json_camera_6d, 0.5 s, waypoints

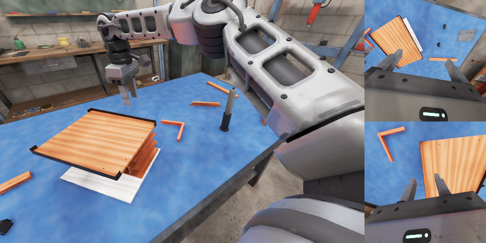R -181 -84 508, 0 79 61, -16 61 -78, 46. L -353 -74 157, 0 79 61, -82 35 -45, 110. Base. Head -35 38. Camera 1267, 0 -79 -62
{"right": {"position": [-0.181, -0.084, 0.508], "rotation": [0.987, 0.098, -0.124, -0.158, 0.605, -0.780], "gripper": 0.046}, "left": {"position": [-0.353, -0.074, 0.157], "rotation": [0.574, 0.502, -0.646, -0.819, 0.354, -0.452], "gripper": 0.110}, "base": [0.000, 0.000, 0.000], "head": [-0.611, 0.663]}

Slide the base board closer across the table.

{"right": {"position": [-0.190, -0.081, 0.528], "rotation": [0.956, 0.182, -0.230, -0.293, 0.591, -0.752], "gripper": 0.049}, "left": {"position": [-0.353, -0.074, 0.157], "rotation": [0.574, 0.502, -0.647, -0.819, 0.353, -0.452], "gripper": 0.110}, "base": [0.000, 0.000, 0.000], "head": [-0.611, 0.663]}
